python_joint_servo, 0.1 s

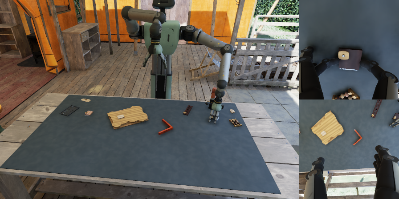R joints 125 3 -112 72 -84 39 64, 573 -14 513, 0 0 -100, 0 100 0, 126, tips 0 -75 145, 23 74 147, 0 74 147, -23 74 147. L joints 66 62 -118 78 -37 -2 86, 426 492 7, 3 -1 -100, -92 38 -4, 48, tips 0 35 133, 23 -90 138, 0 -31 134, -23 -90 138. Torso joints 870. Base. Camera 1808 84 987, -85 -9 -52, -11 99 0
right.servo_j([2.176, 0.057, -1.953, 1.256, -1.459, 0.675, 1.118])
right.gripper.move(0.126)
right.move_thumb(0.000, -0.075, 0.145)
right.move_index(0.023, 0.074, 0.147)
right.move_middle(0.000, 0.074, 0.147)
right.move_ring(-0.023, 0.074, 0.147)
left.servo_j([1.158, 1.086, -2.066, 1.368, -0.653, -0.035, 1.498])
left.gripper.move(0.048)
left.move_thumb(0.000, 0.035, 0.133)
left.move_index(0.023, -0.090, 0.138)
left.move_middle(0.000, -0.031, 0.134)
left.move_ring(-0.023, -0.090, 0.138)
torso.move(0.870)
base.move(0.000, 0.000, 0.000)

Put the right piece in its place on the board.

right.servo_j([2.177, 0.057, -1.952, 1.257, -1.460, 0.675, 1.119])
left.servo_j([1.157, 1.085, -2.065, 1.367, -0.649, -0.035, 1.498])
left.gripper.move(0.032)
left.move_thumb(0.000, 0.032, 0.132)
left.move_index(0.023, -0.092, 0.137)
left.move_middle(0.000, -0.028, 0.132)
left.move_ring(-0.023, -0.092, 0.137)
